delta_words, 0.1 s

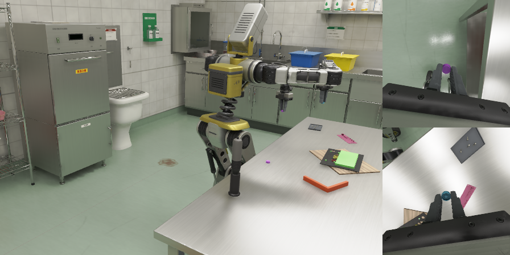R 796 465 1982, 1 100 -1, 80 0 60, 20. L 649 606 2286, 0 100 0, 59 0 -81, 18. Base. Camera 1443, 1 31 95, 100 -2 0

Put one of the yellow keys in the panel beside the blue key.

R right 1 near 16 cw 2 close 2 L right 10 near 11 cw 2 close 2 B500500439
